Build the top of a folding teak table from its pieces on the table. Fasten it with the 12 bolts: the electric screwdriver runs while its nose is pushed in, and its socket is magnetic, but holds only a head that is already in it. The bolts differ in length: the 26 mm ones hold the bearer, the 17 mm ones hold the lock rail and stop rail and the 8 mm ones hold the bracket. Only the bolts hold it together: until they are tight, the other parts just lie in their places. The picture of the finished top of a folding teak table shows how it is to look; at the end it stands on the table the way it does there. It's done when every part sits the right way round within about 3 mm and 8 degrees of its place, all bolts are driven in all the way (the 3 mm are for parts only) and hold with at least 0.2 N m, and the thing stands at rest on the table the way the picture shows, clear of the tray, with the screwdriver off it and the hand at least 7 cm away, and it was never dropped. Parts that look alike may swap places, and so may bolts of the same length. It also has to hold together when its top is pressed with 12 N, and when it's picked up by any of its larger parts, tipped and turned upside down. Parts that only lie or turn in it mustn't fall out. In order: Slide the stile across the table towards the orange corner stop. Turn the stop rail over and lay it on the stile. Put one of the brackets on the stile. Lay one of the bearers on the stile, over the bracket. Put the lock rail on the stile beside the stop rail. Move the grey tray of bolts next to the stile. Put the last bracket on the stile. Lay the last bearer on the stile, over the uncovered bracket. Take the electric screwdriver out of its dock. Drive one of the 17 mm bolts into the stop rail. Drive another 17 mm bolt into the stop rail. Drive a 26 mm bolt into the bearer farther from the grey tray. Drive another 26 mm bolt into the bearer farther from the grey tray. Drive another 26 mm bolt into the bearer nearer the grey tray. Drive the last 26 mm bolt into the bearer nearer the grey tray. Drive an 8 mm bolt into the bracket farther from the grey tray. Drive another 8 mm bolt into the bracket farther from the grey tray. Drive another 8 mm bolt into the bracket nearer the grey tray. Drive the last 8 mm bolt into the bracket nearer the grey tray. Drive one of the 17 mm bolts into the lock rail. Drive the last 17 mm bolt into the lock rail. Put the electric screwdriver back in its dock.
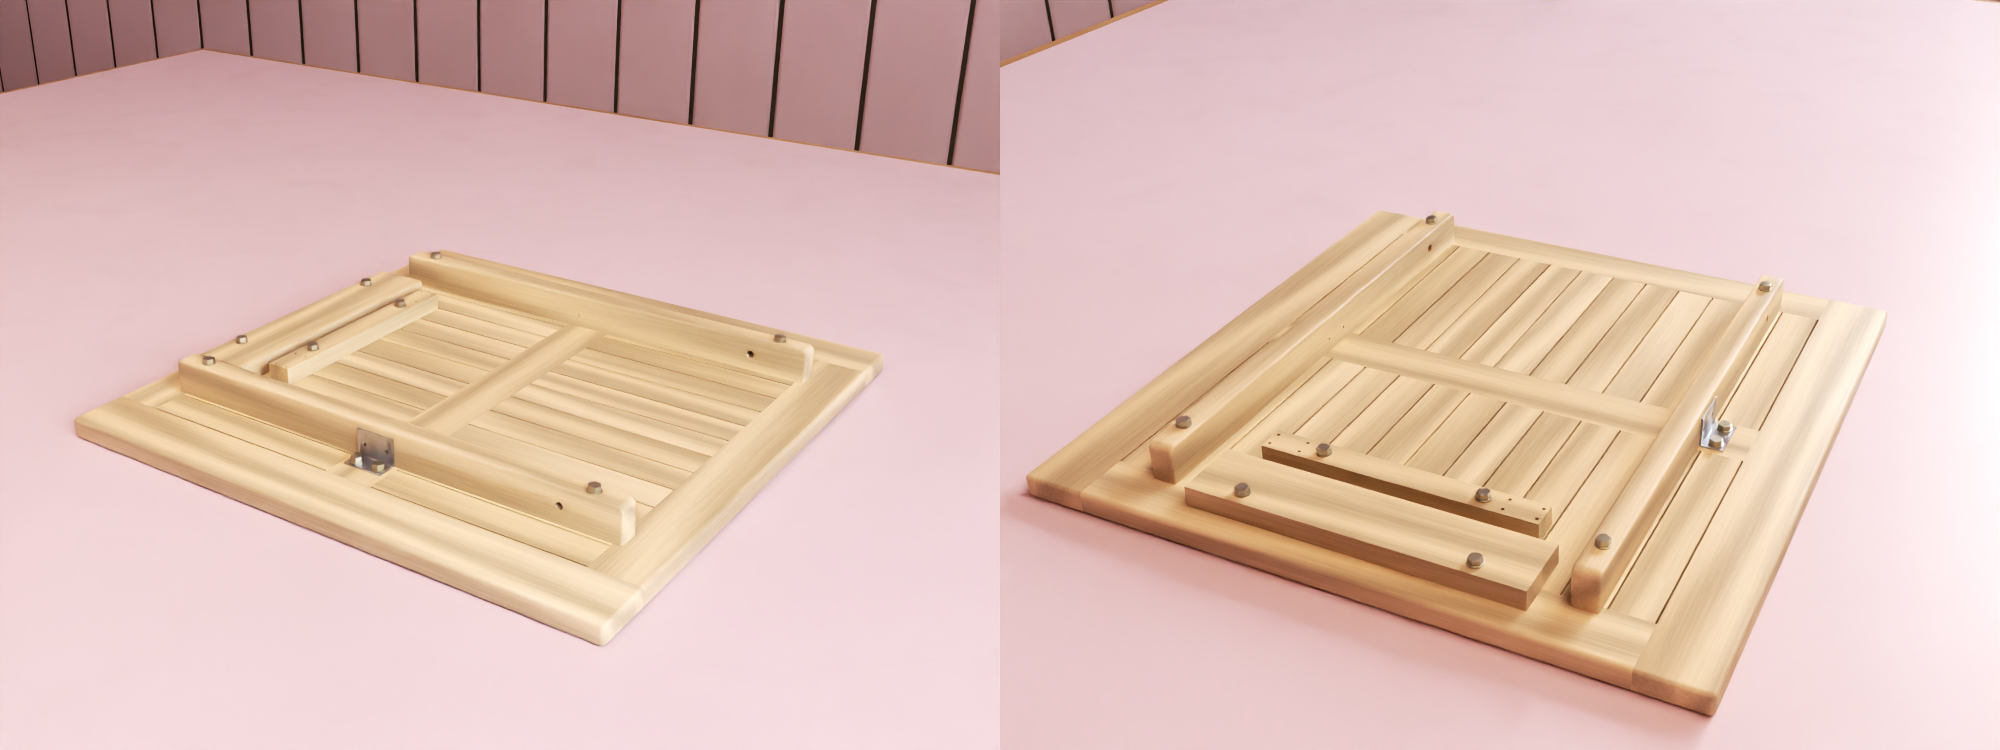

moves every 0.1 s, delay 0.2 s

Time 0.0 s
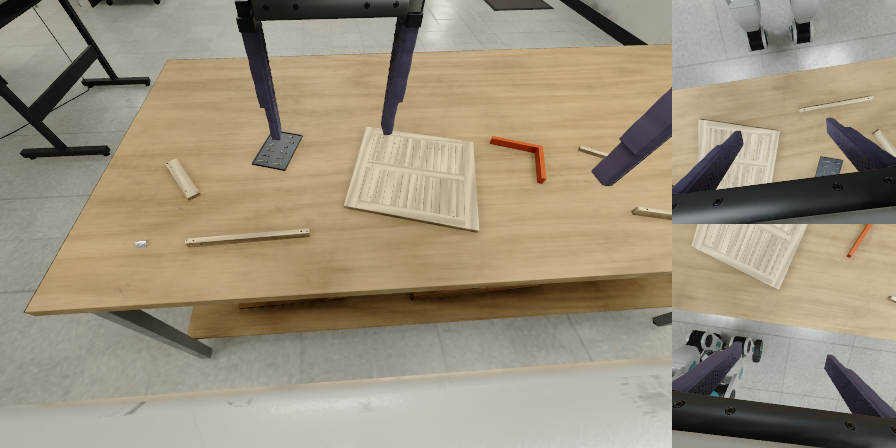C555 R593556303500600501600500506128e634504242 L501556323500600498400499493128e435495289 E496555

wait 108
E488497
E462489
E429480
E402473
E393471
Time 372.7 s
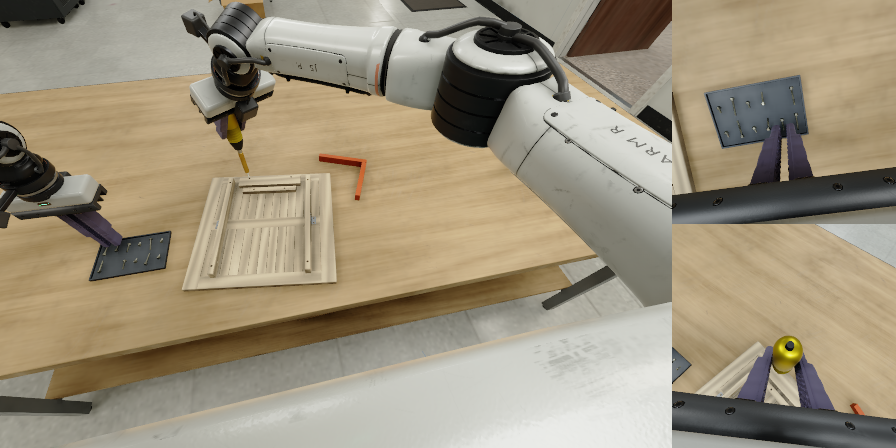C555 R445594376461581543574501567033e538535312 L382629328499600500401499483009e380553251 E488555

L500500500
hold
hold
hold
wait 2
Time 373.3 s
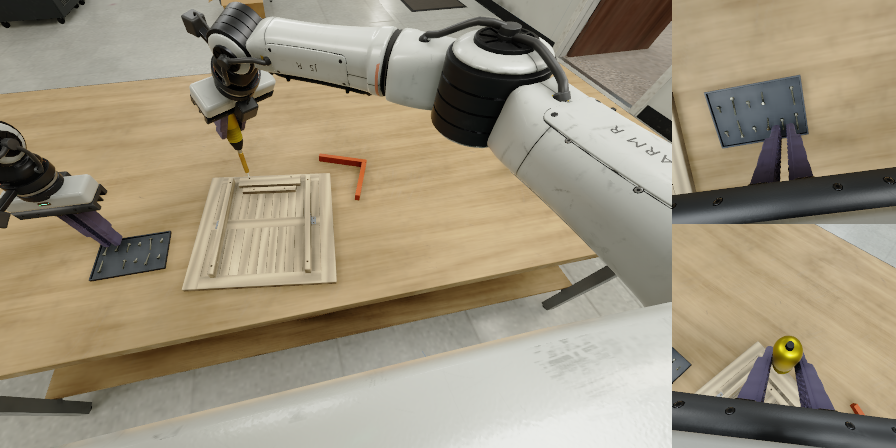C555 R445594376460581543574501567033e538535312 L381629328499600501401499483009e380553251 E488555

hold
hold
hold
hold
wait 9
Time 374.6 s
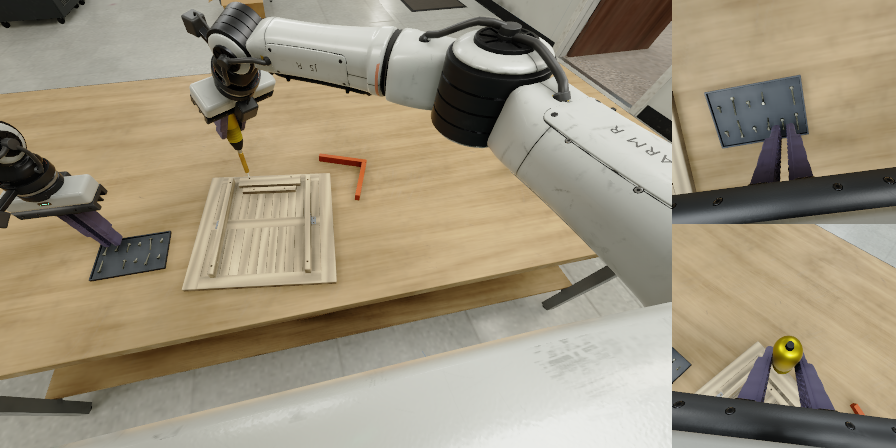C555 R445594376460581543574501567033e538535312 L382629328499600501401499483009e380553251 E488555

hold
hold
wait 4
R500500500 L501506500
R500501500 L501512500
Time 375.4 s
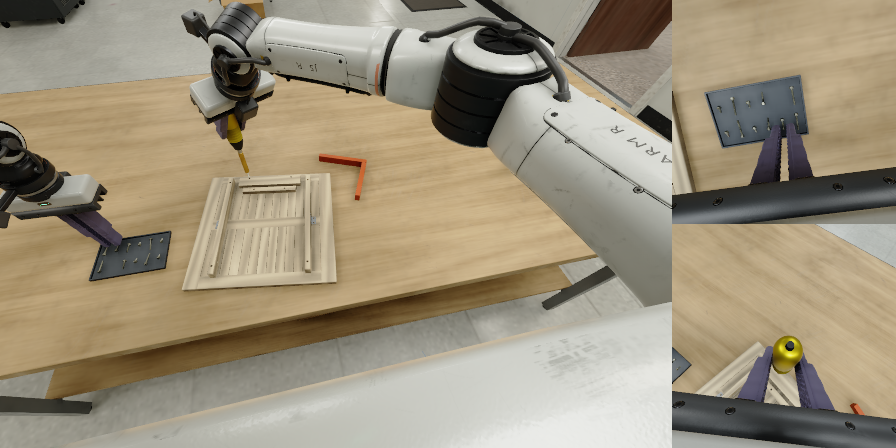C555 R445594376460581543574501567033e538535312 L382629328499600501401499483009e380553251 E488555

R500502500 L501511500
R500502500 L500506501
R500502500 L500502502
R500502500 L500501501500500500497
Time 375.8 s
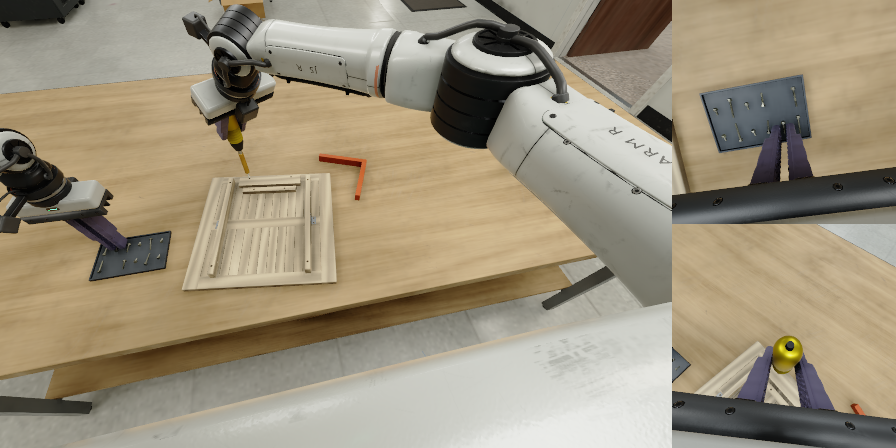C555 R445595376461581543574501567033e538535312 L382633328499600500401500483009e381554252 E488555

hold
R500501499 L500501500500500500497
R501500499
R502500500 L500501500500500500497
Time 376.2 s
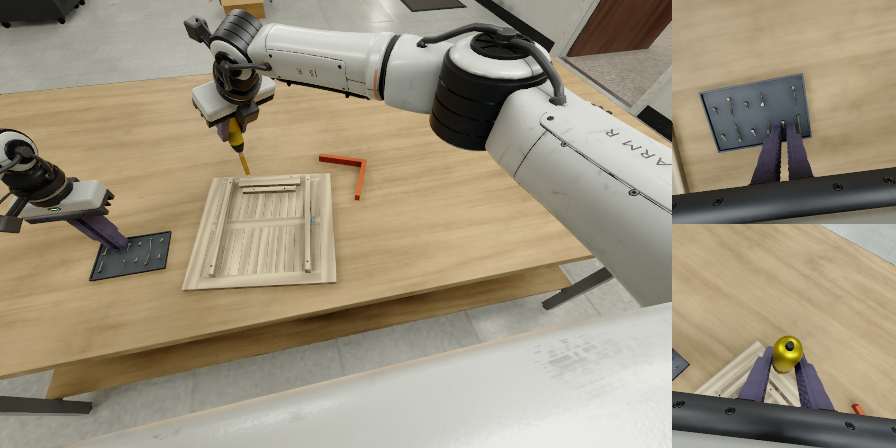C555 R445596376460581543574501567033e537536312 L382634328499600500401499483009e381554252 E488555

hold
R500499501
L500501500500500500497
R499500500
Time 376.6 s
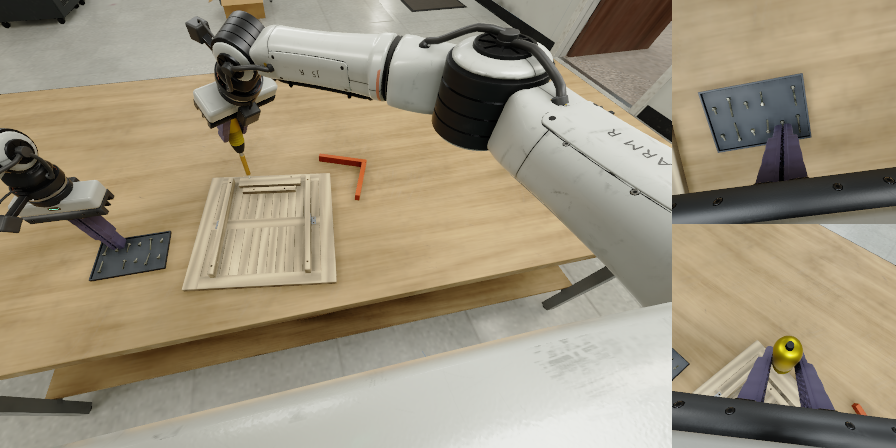C555 R445596376460581543574501567033e538536312 L382634328499600500401499483002e381554253 E488555

hold
R499501499
R500501499
hold
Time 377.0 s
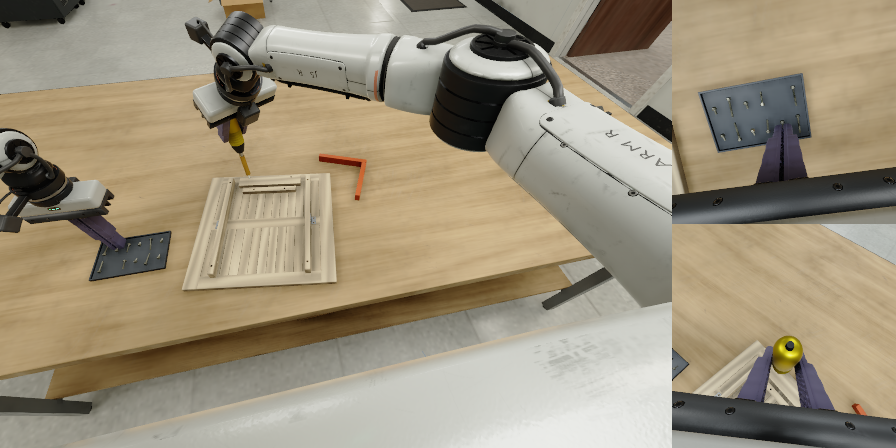C555 R445596376461581543574501567033e537536312 L382634328499600500401499483002e381554253 E488555

hold
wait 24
L500498500
R500501500 L500489500
R500503500 L502478500501499499500
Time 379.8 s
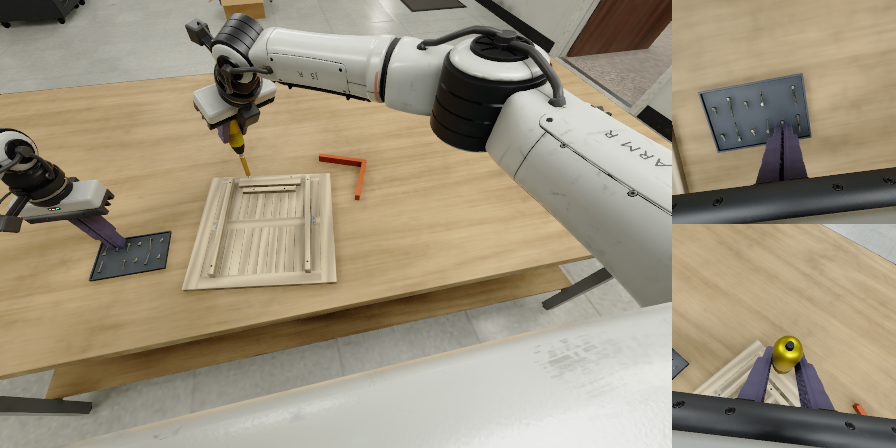C555 R445597376460581543574501567033e538536312 L382634328499600500401499483002e381554253 E488555

R499502499 L508473502501494497500
R499501498 L516475505501489494500
R502500498 L525485509502483490500
R504499499 L532495511502478487500
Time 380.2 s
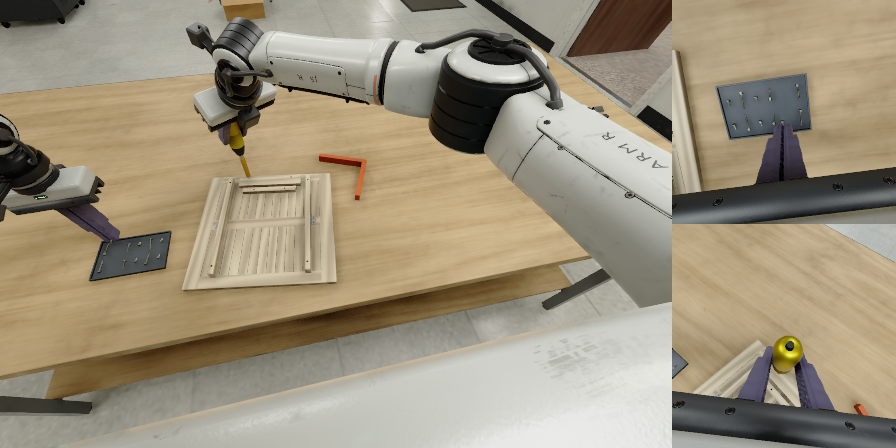C554 R445598376460581543574501567033e537537312 L384624329502600502403503477002e380552252 E488555

R503499502 L534500511501476486500
R500500503 L533500511501476485500
R498500501 L533499510500476485500
R497499499500500499500 L533498509498476484500
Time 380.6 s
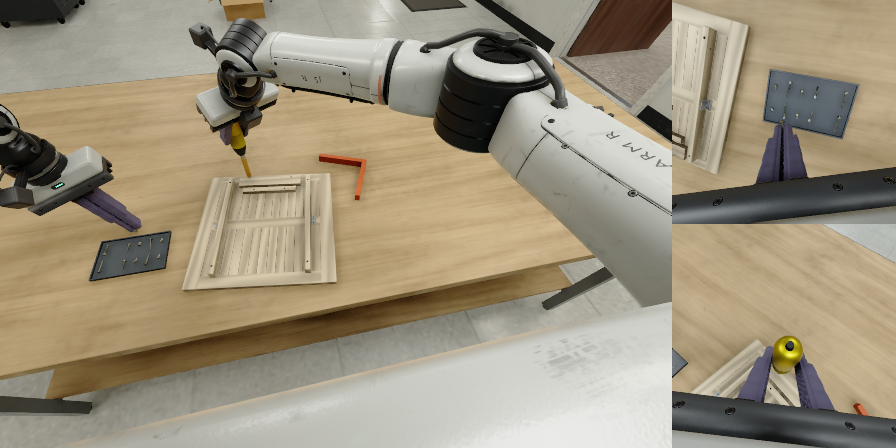C555 R445598376460581543574501567033e539537312 L398622333519598507417520447002e381553252 E488555

R499499498 L534497510497477484500
R501500497 L534497510496478484500
R503500499 L533497510495478483500e502507500
R503500502 L532497510495478483500
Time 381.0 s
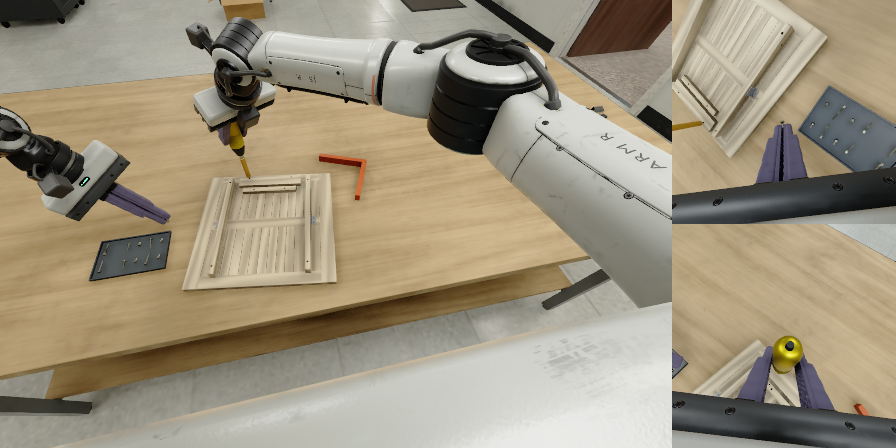C555 R445598376461581543574501567033e537537311 L412621338538591514448534422002e382557252 E488555

L532497510493479482500
R500500501 L534497509492480482500
R499500499 L534497510491481482500
L534497510491481482500
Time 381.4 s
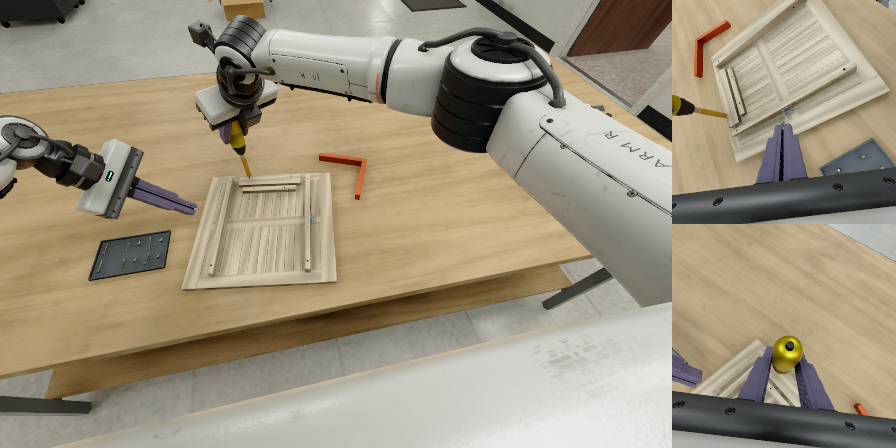C555 R445597376460581543574501567033e538537312 L426619342555581521485534407002e383560252 E488555

L533495511490482481500
R501501500 L532495510489483481500
R501502500 L529498509489485482500
R502504500 L524502508490488484500
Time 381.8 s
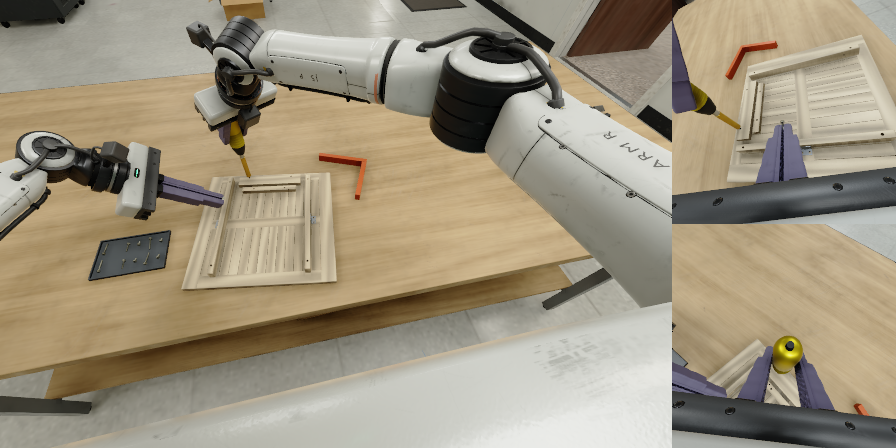C554 R445597376461581543574501567033e538537312 L441617347569567527520518404002e386565253 E488555

L515511506493492490500
R502504499 L507517504497496495500
L503520502
L500519501
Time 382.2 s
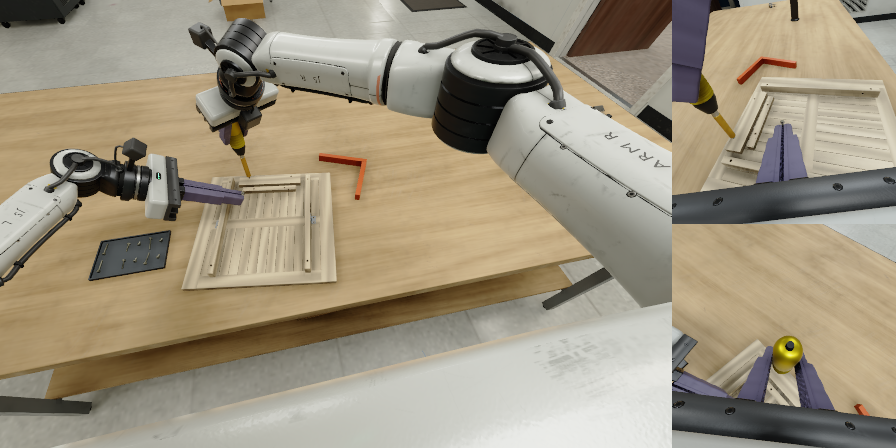C554 R445598376460581543574501567033e538537312 L450620350576557530536500407002e391570255 E488555

R500504500 L500515500
L499511500
L500508500
L501506500
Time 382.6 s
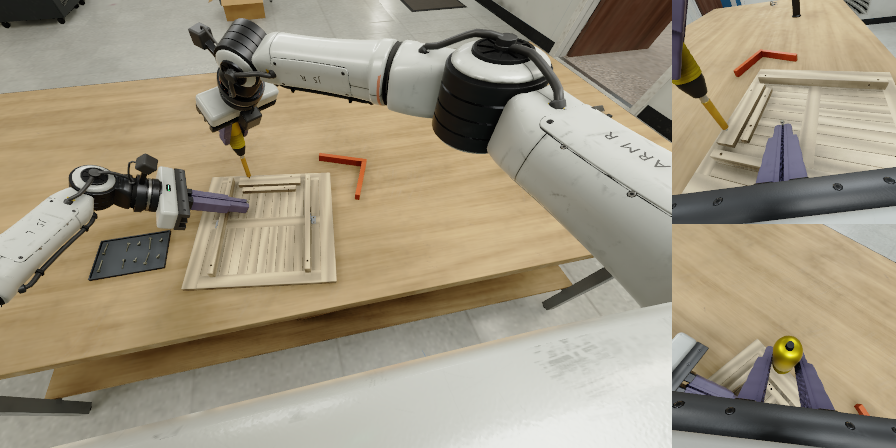C554 R445598376460581543574501567033e538537312 L450627350577556531537500407002e394574256 E488555

L501503501
R501505499 L500503500
hold
R501505500
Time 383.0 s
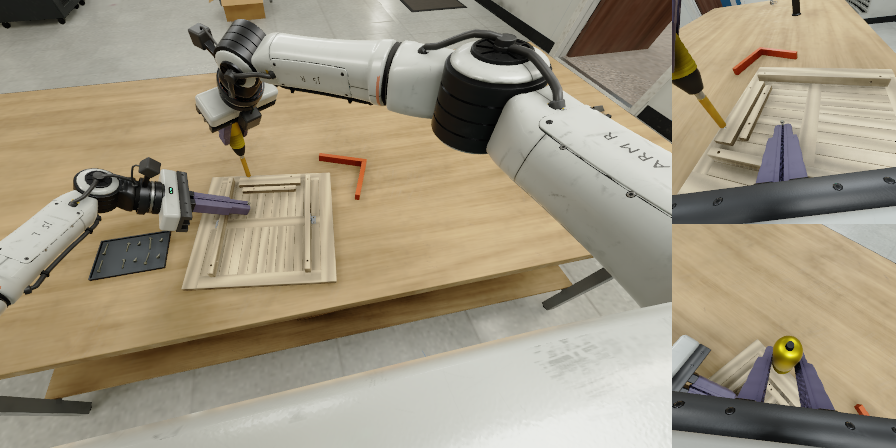C554 R445598376460581543574501567033e538537312 L451629351577556531537500407002e395575256 E488555

hold
hold
L500503500499500501500
hold
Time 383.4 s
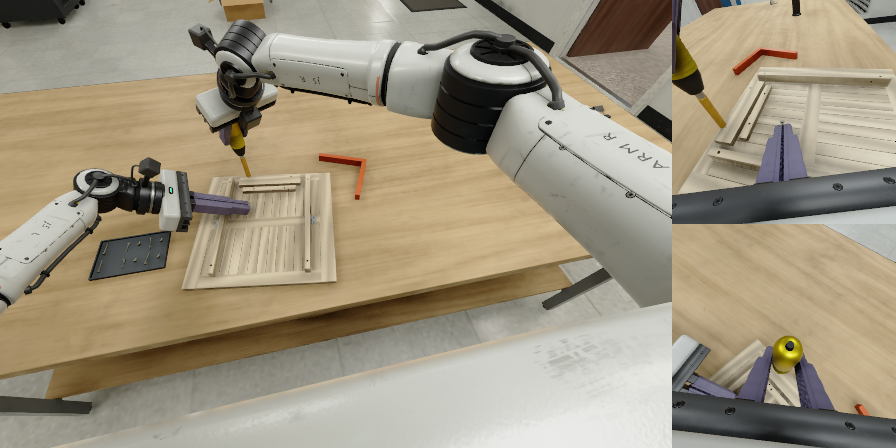C554 R445598376460581543574501567033e538537312 L451629351577556531537500407002e395575256 E488555

hold
hold
hold
hold
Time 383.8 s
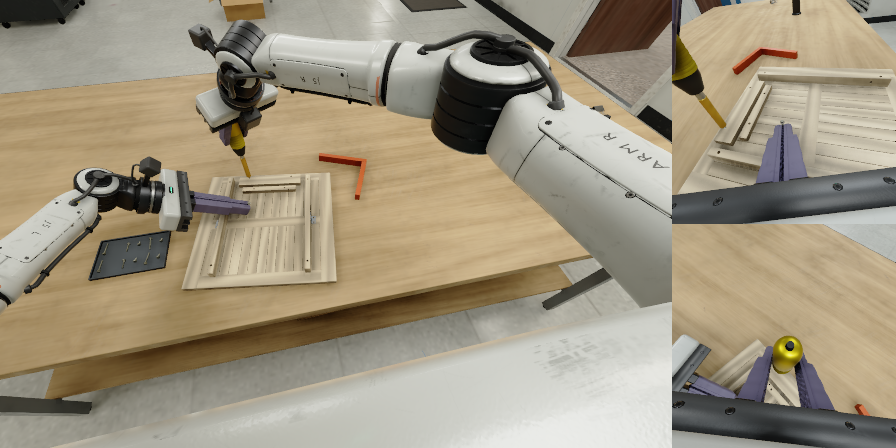C554 R445598376460581543574501567033e538537312 L451629351577556531537500407002e395574256 E488555

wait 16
R501505500
R501506500
hold
hold
R501506500
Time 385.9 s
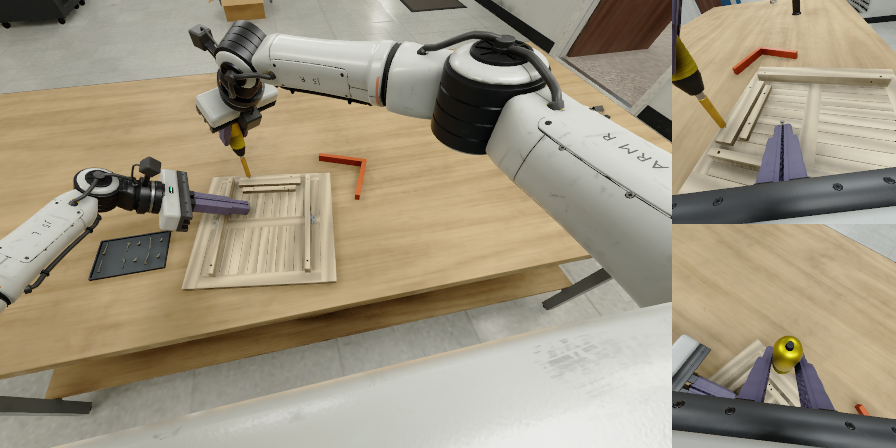C554 R445598376460581543574501567033e538537312 L451629351577556531537500407002e395574256 E488555

hold
hold
R501506500
hold
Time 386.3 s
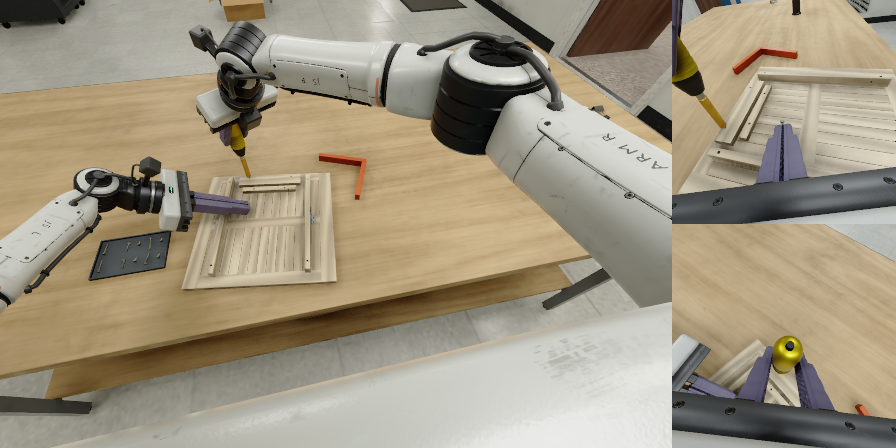C554 R445598376460581543574501567033e538537312 L451629351577556531537500407002e395574256 E488555

R501506500
hold
R501506500
R501507500
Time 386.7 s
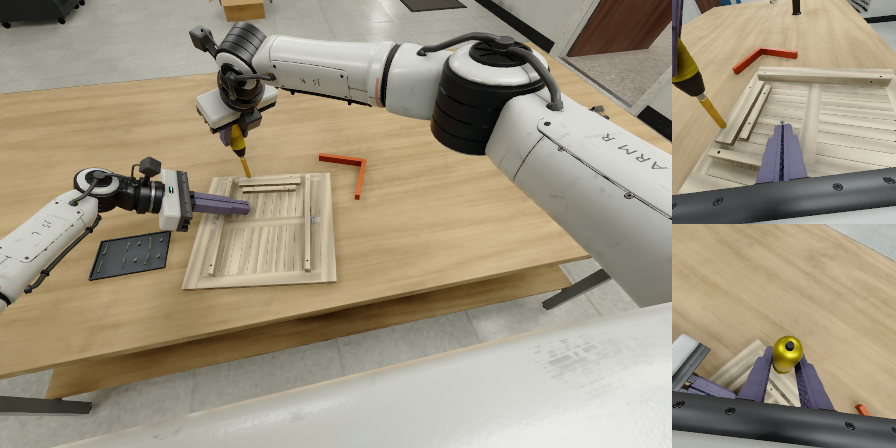C554 R445599376460581543574501567033e538537312 L451629351577556531537500407002e395574256 E488555

hold
hold
hold
hold
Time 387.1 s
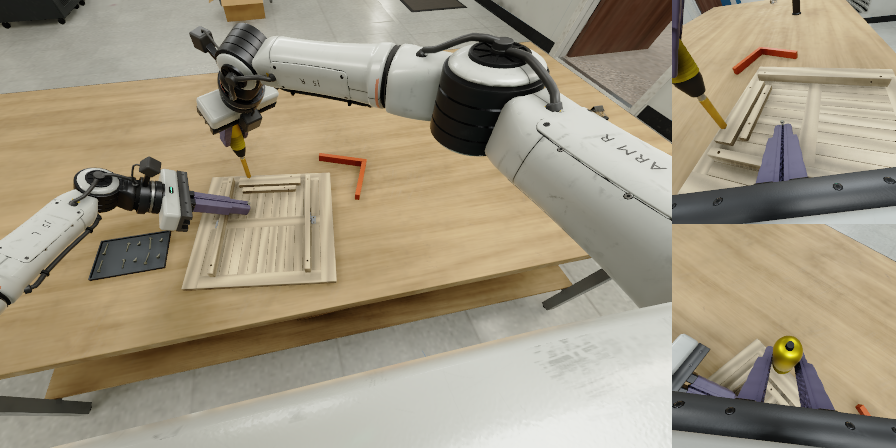C554 R445599376460581543574501567033e538538312 L451629351577556531537500407002e395574256 E488555

hold
R501506500
hold
R501507500
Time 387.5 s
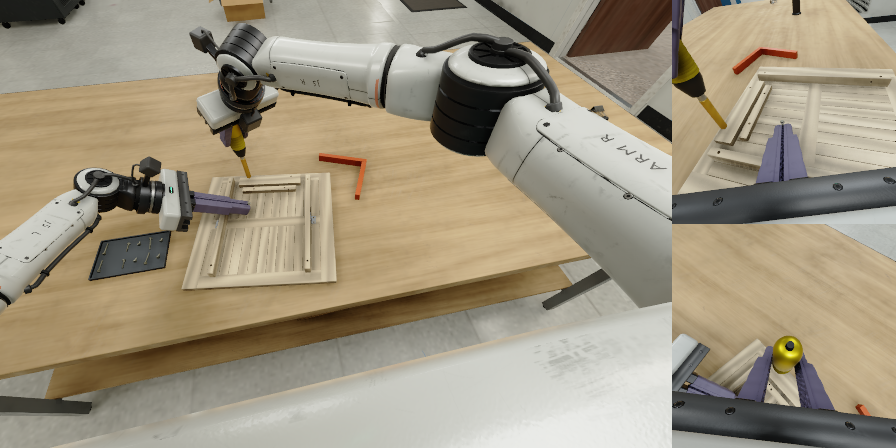C554 R445599376460581543574501567033e538538312 L451629351577556531537500407002e395574256 E488555

hold
hold
hold
hold
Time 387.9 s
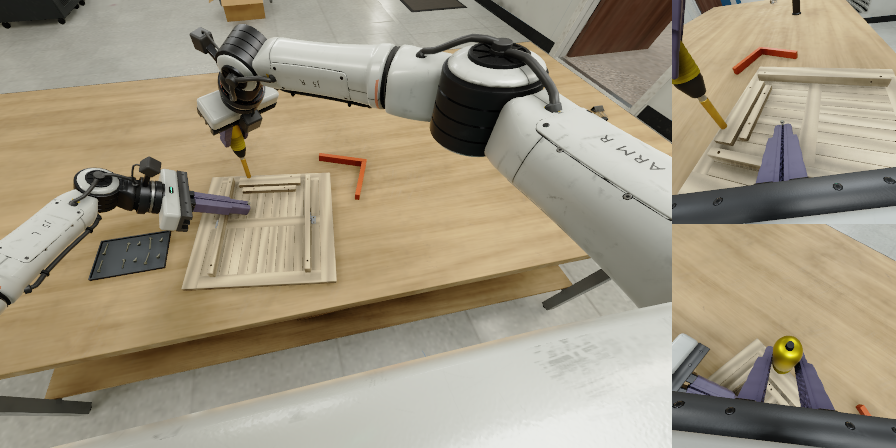C554 R445599376460581543574501567033e538538312 L451629351577556531537500407002e395574256 E488555

hold
hold
hold
R501507500
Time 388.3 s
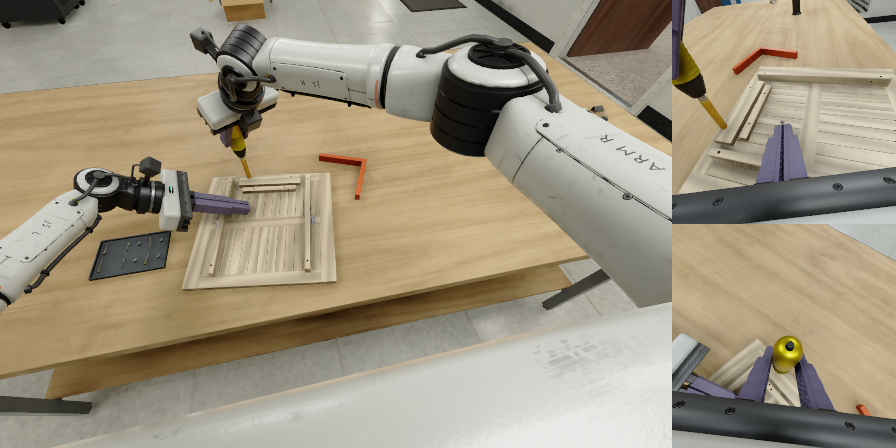C554 R445599376460581543574501567033e538538312 L451629351577556531537500407002e395574256 E488555

hold
R501506500
hold
hold
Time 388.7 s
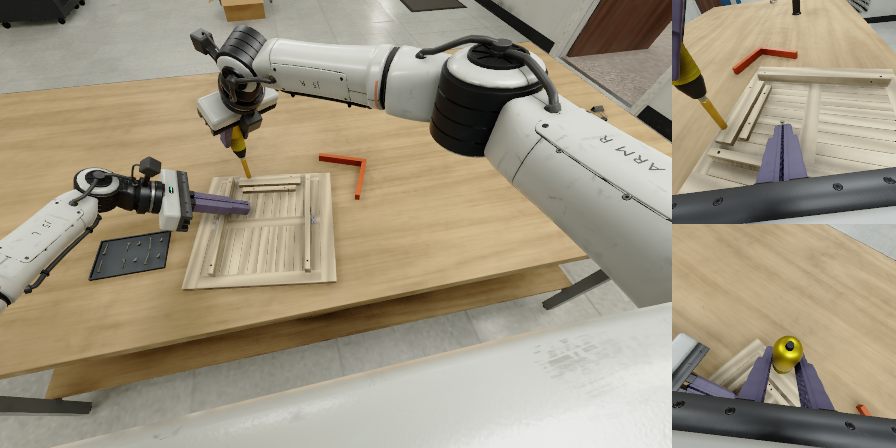C554 R445599376460581543574501567033e538538312 L451629351577556531537500407002e395574256 E488555

R501506500
hold
hold
R501506500
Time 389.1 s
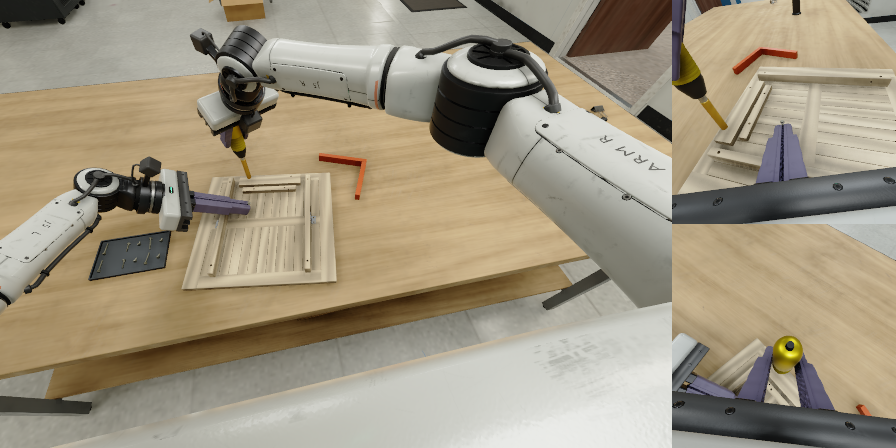C554 R445600376460581543574501567033e538538312 L451629351577556531537500407002e395574256 E488555

hold
R501507500
hold
hold
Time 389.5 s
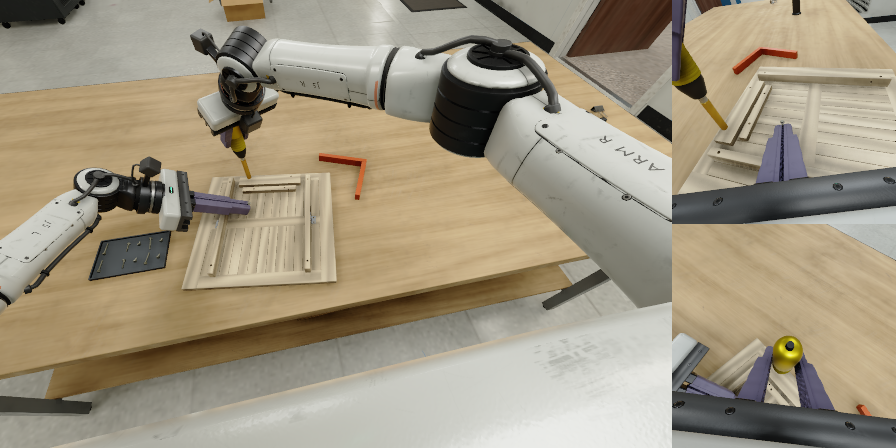C554 R445600376460581543574501567033e538538312 L451629351577556531537500407002e395574256 E488555

hold
R501506500e497495499
hold
hold
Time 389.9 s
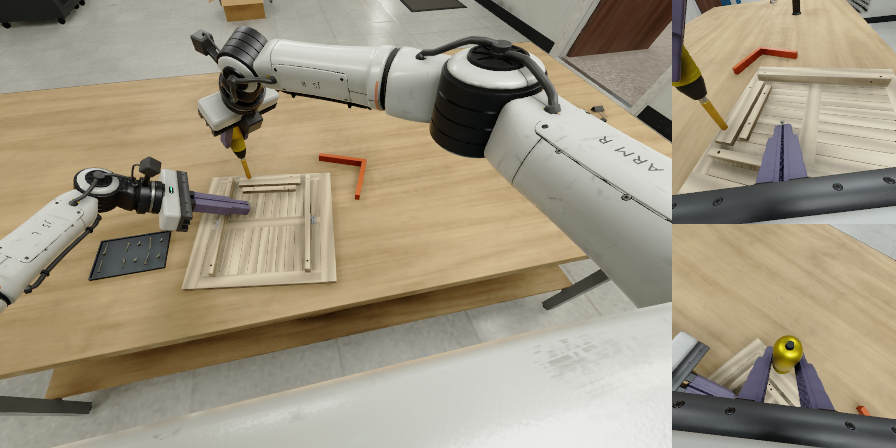C554 R445600376459581543574501568033e538538312 L451629351577556531537500407002e395574256 E488555

hold
hold
hold
hold
hold
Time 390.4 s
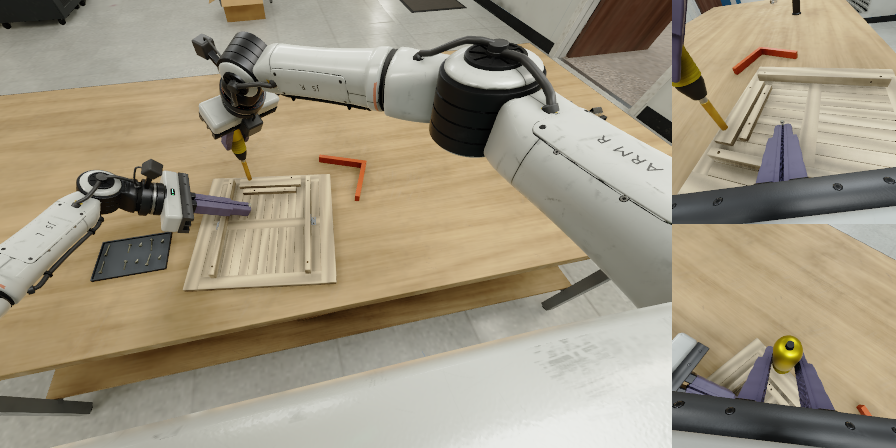C554 R445601376460581543574501567033e537538312 L451630351577556531537500407002e395575256 E488555

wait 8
R501503499
R501500499
R501500499
hold
hold
hold
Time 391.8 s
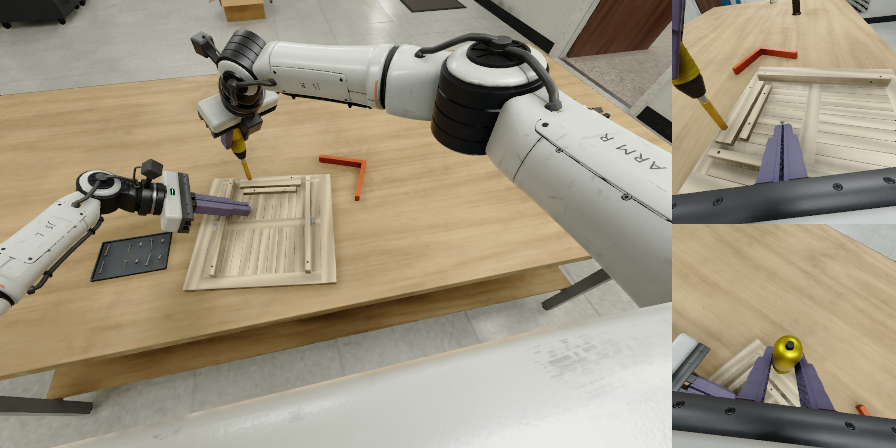C554 R445600376460581544574501567033e538537312 L451630350577556530537500407002e395575256 E488555

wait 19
R501503499
R501504499
R501505499
R501506500
R501506500
R501506499
hold
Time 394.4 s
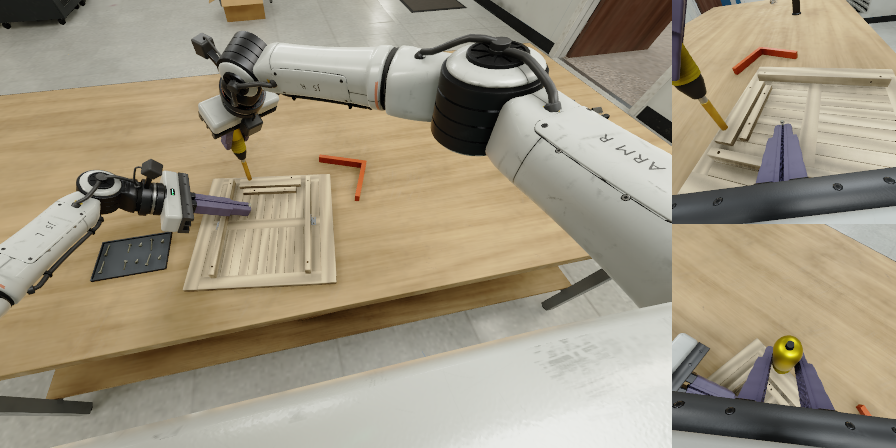C554 R445601376460581544574501567033e538538312 L451630351577556531537500407002e395575256 E488555

R501507499
hold
hold
R501507500
hold
